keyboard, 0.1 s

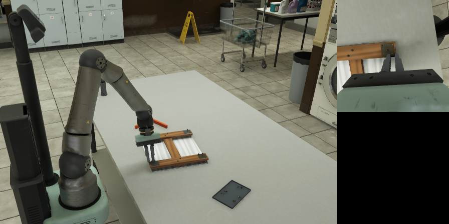R -78 879 1248, 13 94 -32, -96 5 -26, 11. Base. Camera 919, 0 45 89, 100 0 0

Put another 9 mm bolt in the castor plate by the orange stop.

> d3 r12 s2 i2 e1 j1
